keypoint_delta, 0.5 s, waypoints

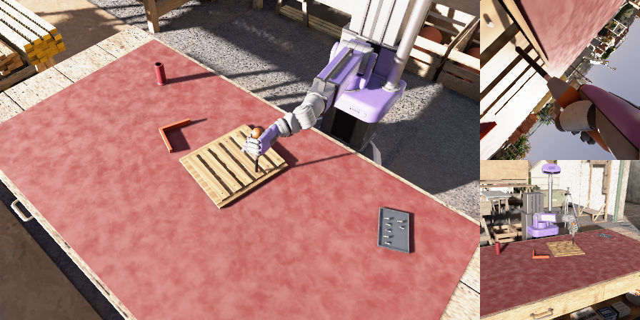R -5 931 838, -96 13 26, -22 23 -95, 0, tips 36 65 102, 19 32 74, 6 29 74, -8 26 69, -21 27 69. Base. Camera 1092, 0 77 63, 100 0 0

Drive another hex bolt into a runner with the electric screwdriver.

R500502500500499500500499500t497504498i502499488m500501498r500503484l503500483 B500500500
